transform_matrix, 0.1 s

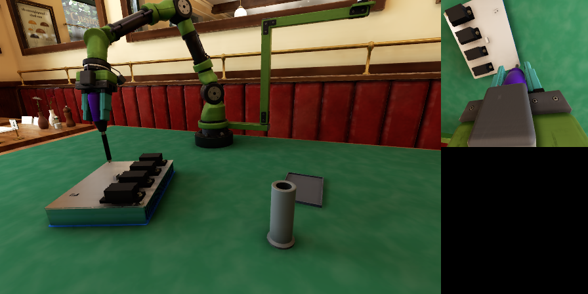R 418 -159 186, 32 11 -94, 29 -96 -1, 41. Camera 831 410 283, -86 -40 -31, -40 91 -4
matrix: 0.903 0.285 0.320 0.418 0.265 -0.958 0.106 -0.159 0.337 -0.011 -0.941 0.186; gripper: 0.041

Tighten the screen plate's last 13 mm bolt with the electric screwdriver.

matrix: 0.904 0.285 0.318 0.418 0.267 -0.959 0.098 -0.158 0.333 -0.004 -0.943 0.182; gripper: 0.001
